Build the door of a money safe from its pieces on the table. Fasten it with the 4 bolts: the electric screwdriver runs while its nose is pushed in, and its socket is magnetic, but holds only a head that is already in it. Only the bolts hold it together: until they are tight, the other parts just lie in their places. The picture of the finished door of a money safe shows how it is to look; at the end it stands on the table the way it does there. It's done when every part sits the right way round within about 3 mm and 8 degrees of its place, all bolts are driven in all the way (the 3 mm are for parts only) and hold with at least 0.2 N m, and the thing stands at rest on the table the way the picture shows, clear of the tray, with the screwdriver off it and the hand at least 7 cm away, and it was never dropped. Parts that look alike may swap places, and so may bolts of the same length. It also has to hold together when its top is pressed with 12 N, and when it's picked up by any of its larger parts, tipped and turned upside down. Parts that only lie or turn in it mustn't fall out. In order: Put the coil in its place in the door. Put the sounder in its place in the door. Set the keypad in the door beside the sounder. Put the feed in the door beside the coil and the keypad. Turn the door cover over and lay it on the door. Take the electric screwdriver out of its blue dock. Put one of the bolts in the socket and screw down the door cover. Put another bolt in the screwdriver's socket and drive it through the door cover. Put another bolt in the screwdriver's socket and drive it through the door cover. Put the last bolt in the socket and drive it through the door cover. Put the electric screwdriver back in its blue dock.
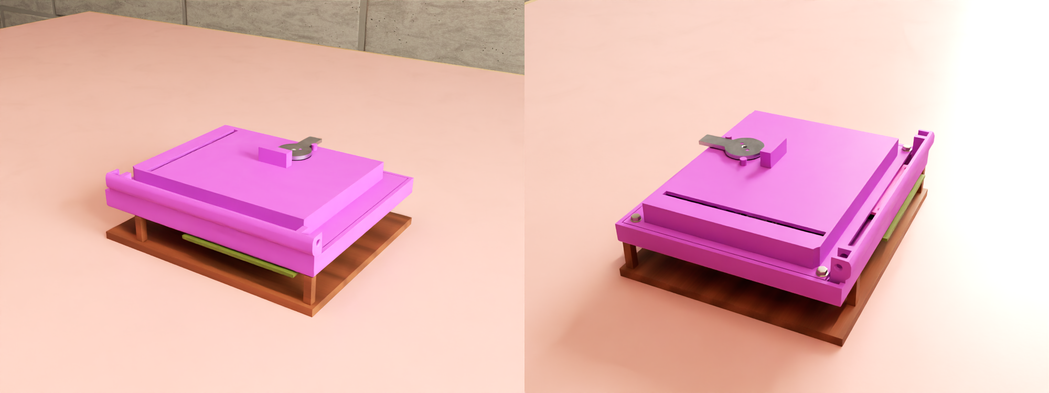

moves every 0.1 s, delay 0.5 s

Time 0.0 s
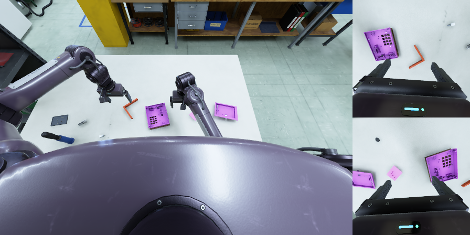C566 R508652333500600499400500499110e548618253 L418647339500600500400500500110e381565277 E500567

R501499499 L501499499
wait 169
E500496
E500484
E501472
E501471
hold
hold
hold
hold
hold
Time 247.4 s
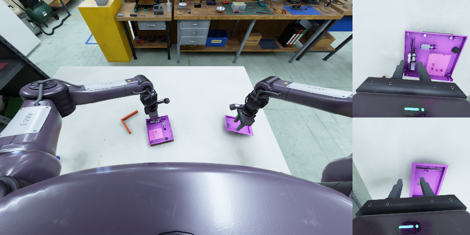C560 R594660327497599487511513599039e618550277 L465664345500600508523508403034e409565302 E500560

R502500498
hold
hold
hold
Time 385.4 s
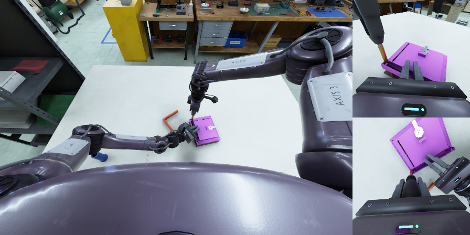C559 R525649347501600501474501403034e575538310 L534669330574541553558501418009e419600286 E500560

hold
hold
L499507499
hold
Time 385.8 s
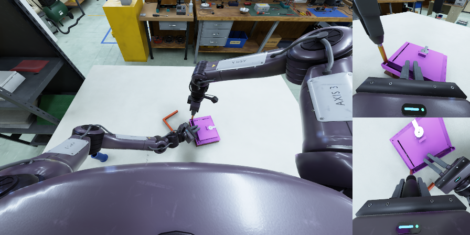C559 R525649347501600501474501403034e575538310 L534669330574541553558501418009e419600286 E500560

hold
hold
hold
hold
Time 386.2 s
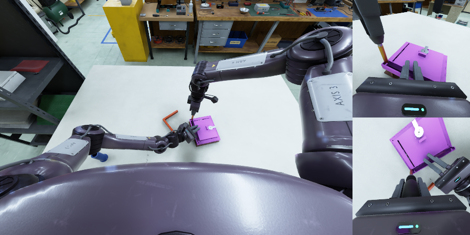C559 R525649347501600501474501403034e575538310 L534669331574541553558501418009e419600286 E500560

hold
hold
R501506499
hold
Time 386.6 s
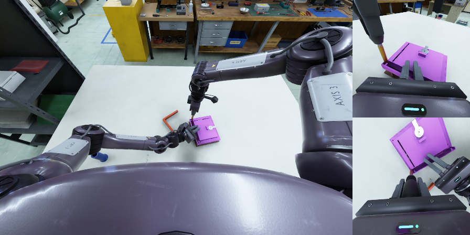C559 R525649347501600501474501403034e575538310 L534669330574541553558501418009e419600286 E500560

hold
R501506499500500500500
hold
hold
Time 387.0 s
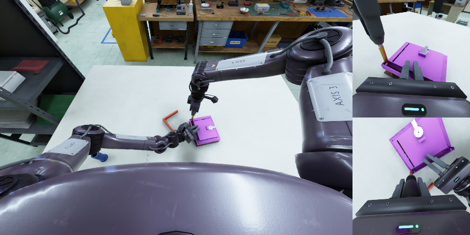C559 R525649347501600500474500403034e575538310 L534669330574541553558501418009e419600286 E500560

hold
hold
hold
Re529590487 Le496515479
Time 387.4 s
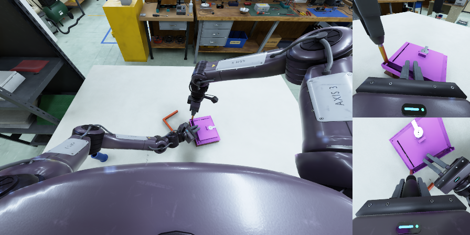C559 R525649347501600500474500403034e575538310 L534669330574541553558501418009e419600286 E500560

hold
hold
hold
L498508499
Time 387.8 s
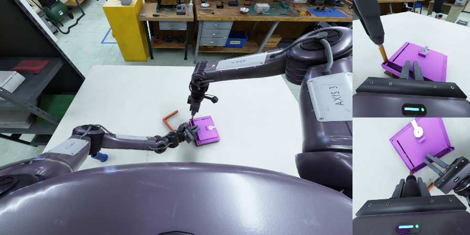C559 R525649347501600500474500403034e575538310 L534669330574541553558501418009e419600286 E500560

hold
R503507498
hold
hold
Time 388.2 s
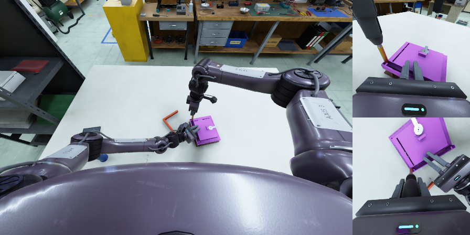C559 R525649347499600501474500403034e583560306 L534669330574541553558501418009e418604280 E500560

hold
hold
hold
hold
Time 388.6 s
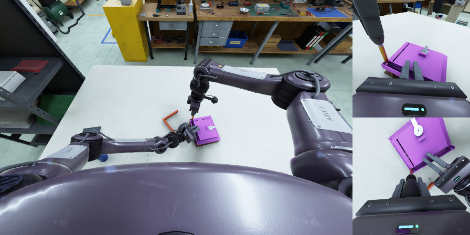C559 R525650347499600501474500403034e583560307 L534669330574541553558501418009e418604280 E500560

hold
Re498513498
hold
hold
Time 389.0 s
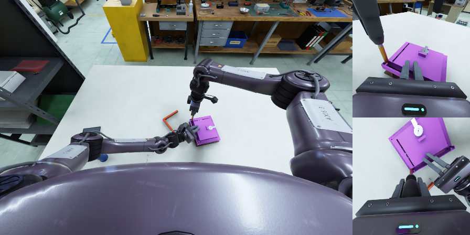C559 R525650347500600501474500403034e583560307 L534669330574541553558501418009e418604280 E500560

hold
hold
hold
hold
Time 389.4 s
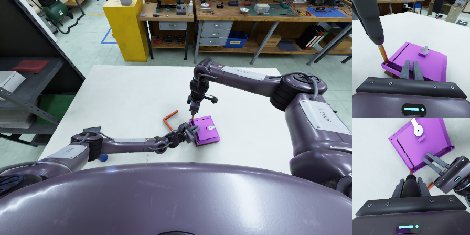C559 R525650347499600500474500403034e583563306 L534669330574541553558501418009e418604280 E500560

L498509499
hold
R504506499 L498508499
hold
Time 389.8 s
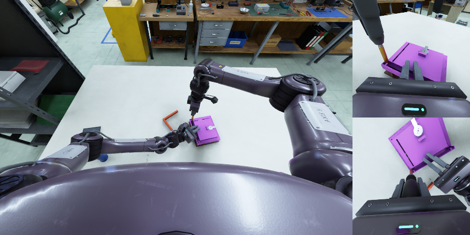C559 R525650347499600501474500403034e583563306 L534670331574541553558501418009e418604280 E500560

R503506499
hold
hold
hold
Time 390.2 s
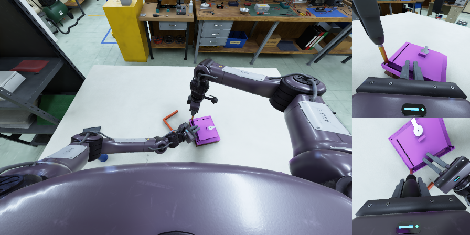C559 R525650347499600501474500403034e583563306 L534669331574541553558501418009e418604280 E500560

Re498511499 Le500504496
hold
hold
hold
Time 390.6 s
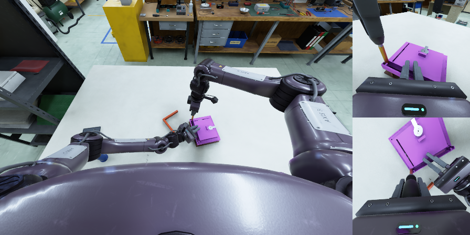C559 R525650347499600501474500403034e583563306 L534669330574541553558501418009e418604280 E500560

hold
hold
L499509498
hold
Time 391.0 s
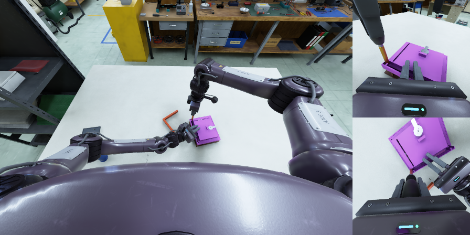C559 R525649347500600501474500403034e583565305 L534669331574541553558501418009e417605279 E500560

L499508498
hold
hold
hold
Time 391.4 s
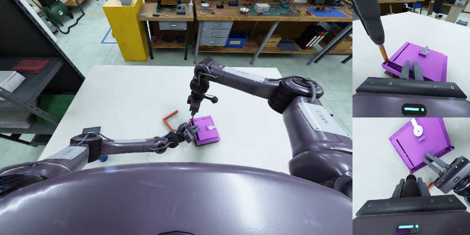C559 R525649347499600500474500403034e583565305 L534669331574541553558501418009e418605279 E500560

R503507499
hold
hold
hold
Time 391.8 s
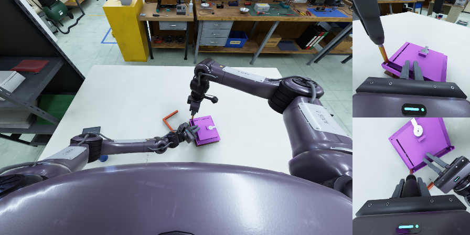C559 R525649347499600501474500403034e583565305 L534669330574541553558501418009e418605279 E500560

Re497512497
Le501502498
hold
hold
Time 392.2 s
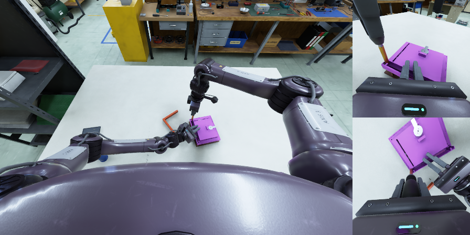C559 R525649347499600500474500403034e583565306 L534669331574541553558501418009e418605279 E500560

hold
hold
R503506498
hold
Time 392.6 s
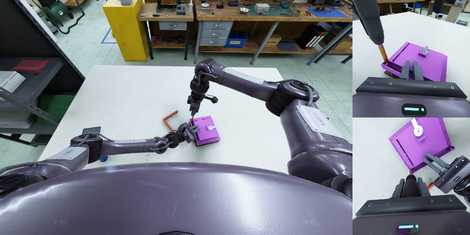C559 R525649347500600500474500403034e583567305 L534669331574541553558501418009e417605279 E500560

R503507499
hold
hold
hold
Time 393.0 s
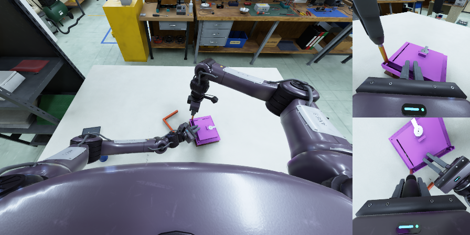C559 R525649347500600501474500403034e583567305 L534669330574541553558501418009e418605279 E500560

hold
hold
hold
hold
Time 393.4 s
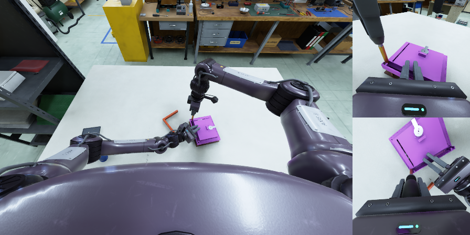C559 R525649347499600500474500403034e583567305 L534669331574541553558501418009e417605279 E500560

hold
hold
hold
Re498507498
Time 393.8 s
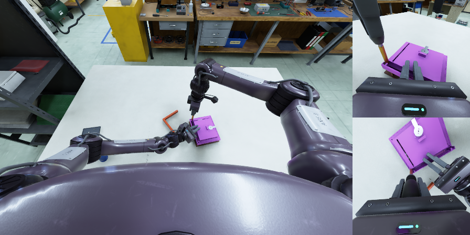C559 R525649347500600501474500403034e583567305 L534669331574541553558501418009e417605279 E500560

hold
hold
hold
R503506498
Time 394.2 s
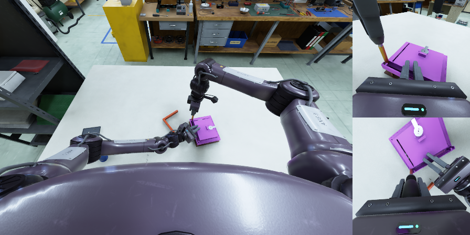C559 R525649347500600500474500403034e583567305 L534669331574541553558501418009e418605279 E500560

R503505498e499497502
R503504499
R504502499e498494503
R504500498500501498500
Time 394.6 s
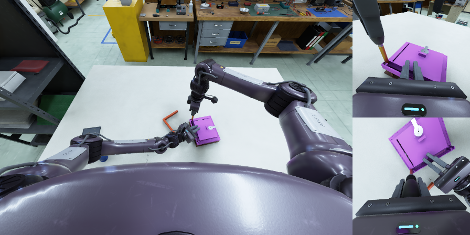C559 R525650347500600500474500403034e583569304 L534670331574541553558501418009e418605279 E500560

R504500498e498493503
R504501498
R504500498e497493503
hold
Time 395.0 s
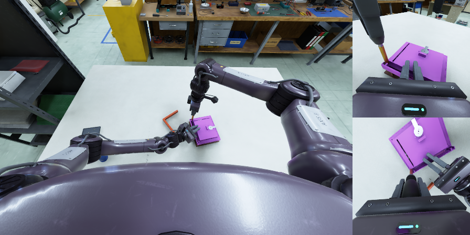C559 R525649347500600501474500403034e583567305 L534669330574541553558501418009e417605278 E500560

hold
hold
hold
R504501499
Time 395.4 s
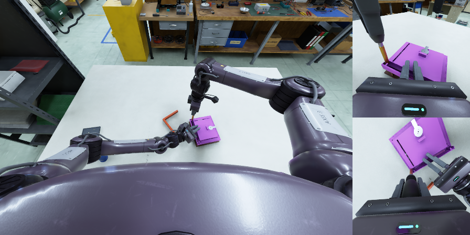C559 R525648346500600501473501404034e584564305 L534669330574541553558501418009e417605278 E500560

hold
hold
hold
hold
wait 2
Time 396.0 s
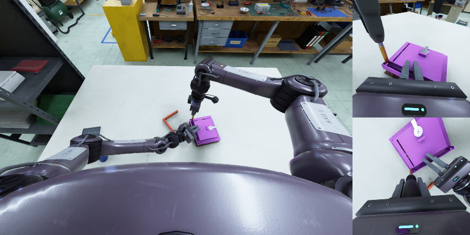C559 R525648346499600501473501404034e584563305 L534669330574541553558501418009e418605278 E500560

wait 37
R504500498
R504499498e496494503
R504498498
R504495498e495490504
R504493499 L498507498e500502499
R504491499e495488505 L498506498
R504487498e495483505 L498502497498500503500
R504481498e495479505 L497497497
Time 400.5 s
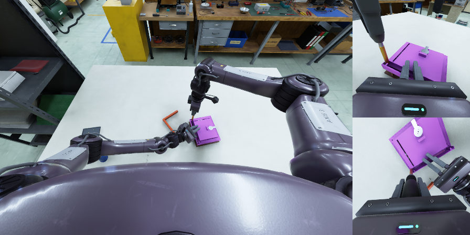C560 R525648346499600501473501404034e585562305 L534669330574541553558501418009e418605278 E500560

R503477498e496477504 L494489496499500503500
R499474499e498476503 L491482494e484494501
R499477498e498479502 L486480491
R499484498 L483480488e478492497
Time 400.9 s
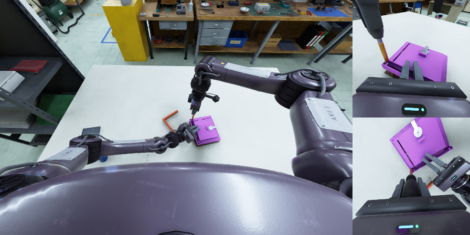C560 R526645346500600501473501404034e585557305 L533669329574543552558501418009e417605277 E500560

R499490499e497491501 L486483490
L490490492e486497498
R500497500e497495501 L495492496
Le496502500
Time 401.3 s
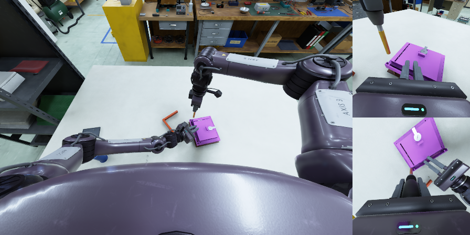C560 R526636345502600500473501404034e584548306 L529665327572545552558501418009e410602277 E500560

Re497497501
Le499504501
Re497497501
Le499504501
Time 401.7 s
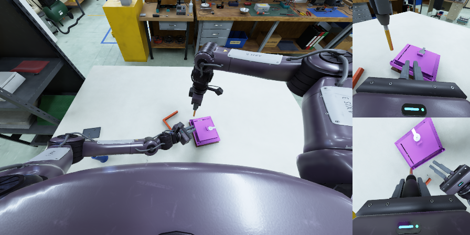C560 R526635345502600500473500404034e584547306 L524659324572545552558501418009e404599275 E500560

Re497498501
Le499503502
Re497497501
Le499504501
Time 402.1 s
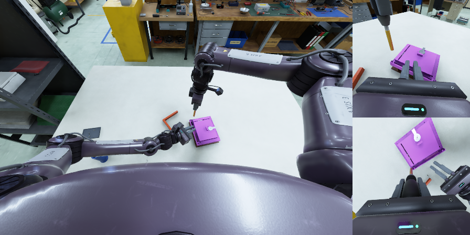C560 R526635345502600500473501404034e584547306 L524660323573545552558501418009e404599275 E500560

Re497497501
Le499504501
Re497497501
Le499503501
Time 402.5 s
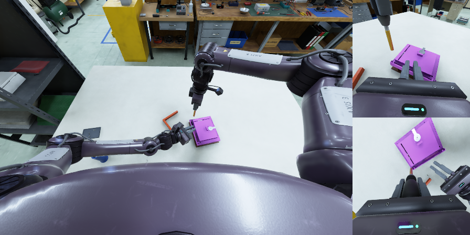C560 R526635345502600500473501404034e584547306 L524660323573545552558501418009e404599275 E500560

Re497497501
Le499504502
Re497497501
Le498504501
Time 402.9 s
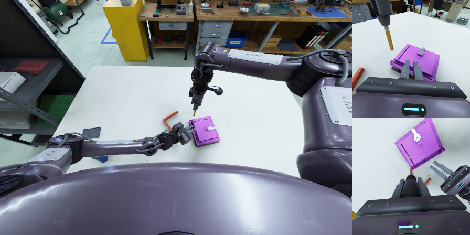C560 R526634346501600500473501404034e584546306 L524659324573545552558501418009e404598275 E500560

Re497497501
Le499504502
Re497497501
Le498504502
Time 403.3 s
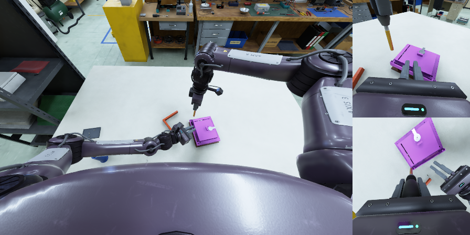C560 R526635345502600500473501404034e584547306 L524660323573545552558501418009e404599275 E500560

Re497497501
Le498504501
Re497497501
Le499504502
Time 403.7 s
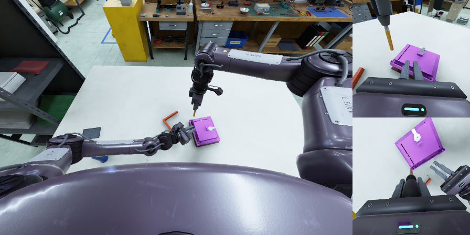C560 R526635345502600500473501404034e584547306 L524660323573545552558501418009e404599275 E500560

Re497497501
Le498504501
Re497497501
Le499504502
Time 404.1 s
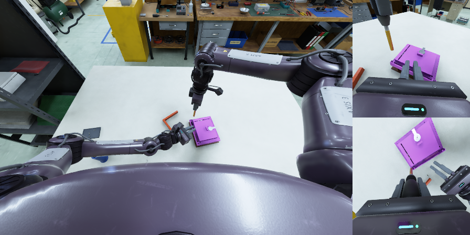C560 R526635345502600500473501404034e584547306 L524660323573545552558501418009e404599275 E500560

Re497497501
Le498504502
Re497497501
hold
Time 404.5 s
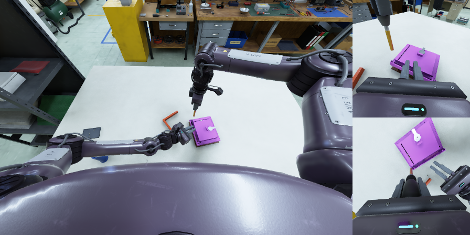C560 R526635345502600500473501404034e584547306 L524660323573545552558501418009e404599275 E500560

hold
hold
hold
hold
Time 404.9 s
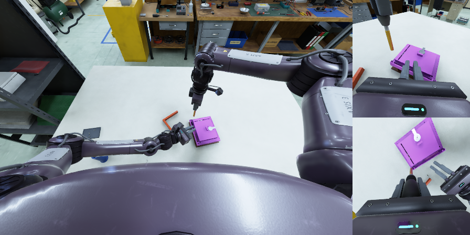C560 R526635345502600500473501404034e584547306 L524660323573545552558501418009e404599275 E500560

hold
hold
hold
hold
hold
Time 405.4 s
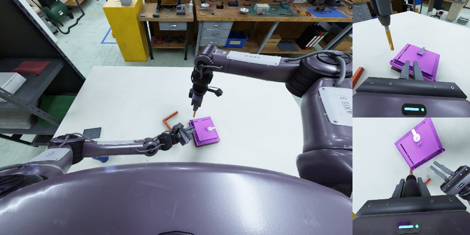C560 R526636346501600500473501404034e584547306 L524661324573545552558501418009e405600275 E500560

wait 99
L500499499499500500500
R504498499 L499500499497499499500
R509498499e503495499 L498501500494497498500
R519498499e509487496 L497503500486492497500e500501499
R530499498e516482492 L495504501478487495500
R539499498e520480488 L493507500473483494500e498506497
R543497500 L493505502470480494500
R544499498e523494484 L492508500469479494500
